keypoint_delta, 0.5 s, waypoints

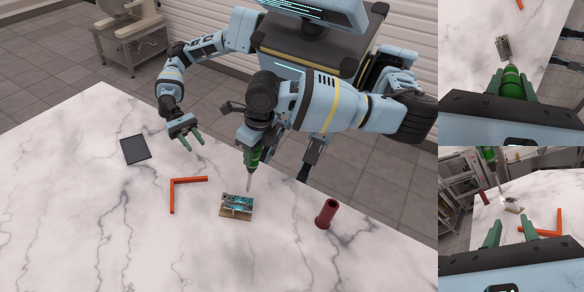R -76 686 684, 56 17 -81, -82 4 -56, 40. L 95 549 502, -1 100 1, 64 0 77, 35. Base. Camera 798, 1 71 70, 100 -1 0

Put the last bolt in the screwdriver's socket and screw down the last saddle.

R498499502500501501500501501 L511510491479500472524500526 B500500500
